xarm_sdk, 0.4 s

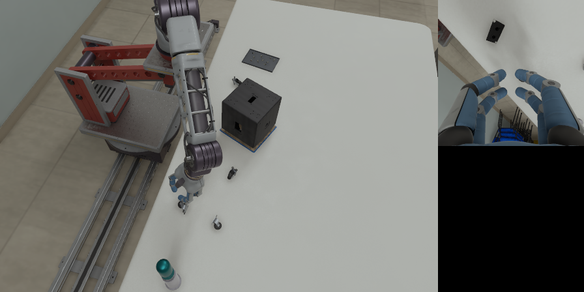R 545 -615 65, -32 -3 -95, 81 -54 -25, 14, tips 18 -15 147, 18 15 146, -18 15 146, -18 -15 146. Base. Camera 780 -999 1001, -15 52 -84, 96 28 0
arm.set_servo_cartesian([545.0, -614.6, 65.3, -165.3, 11.3, 59.4])
arm.set_gripper_position(96)
arm.move_thumb(18.4, -15.4, 146.9)
arm.move_index(18.4, 14.9, 146.3)
arm.move_middle(-18.4, 15.2, 146.3)
arm.move_ring(-18.4, -15.2, 146.3)
base.move(0.0, 0.0, 0.0)

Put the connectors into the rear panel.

arm.set_servo_cartesian([543.3, -597.8, 61.8, -160.7, 20.5, 31.7])
arm.set_gripper_position(97)
arm.move_thumb(18.4, -15.5, 146.9)
arm.move_index(18.4, 15.2, 146.4)
arm.move_middle(-18.4, 15.5, 146.4)
arm.move_ring(-18.4, -15.5, 146.4)
